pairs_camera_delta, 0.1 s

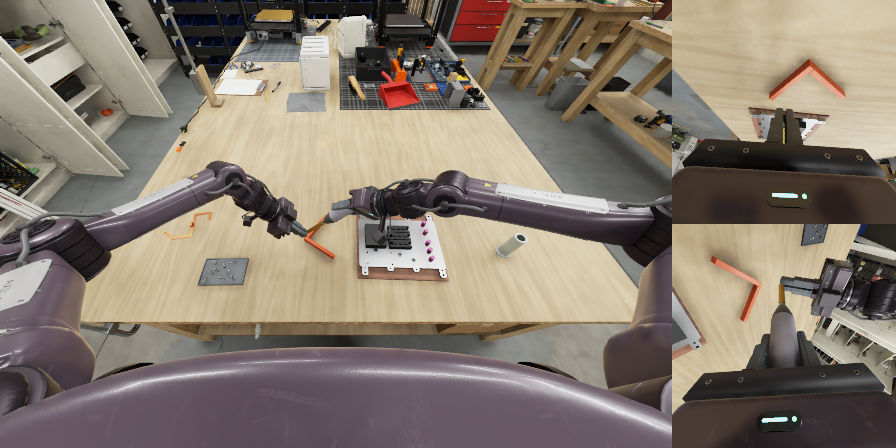R 16 -42 629, -70 5 71, -70 -25 -67, 36. L -106 27 714, 55 48 68, 0 -82 57, 3. Base. Head 0 55. Camera 721, 0 -57 -82

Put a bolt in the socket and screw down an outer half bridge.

R: position x=-1 y=+0 z=+0 rotation rx=+0.1 ry=-0.1 rz=+0.2 grip=-36 | L: position x=+1 y=-2 z=-1 rotation rx=+0.0 ry=+0.4 rz=-0.1 grip=-3 | base forward=+0 left=+0 turn_left=+0.0
